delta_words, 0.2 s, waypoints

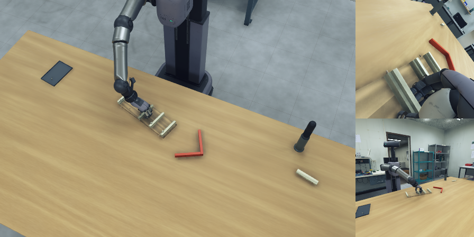R -177 1533 998, 2 100 1, 88 -2 -47, 27, tips 13 19 104, 18 59 105, 3 59 105, -11 58 102. Base. Camera 1552, -1 85 53, 100 1 0

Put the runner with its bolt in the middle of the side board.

R up 1 open 4t500497501i500501500m500501500r500502500 B500500500
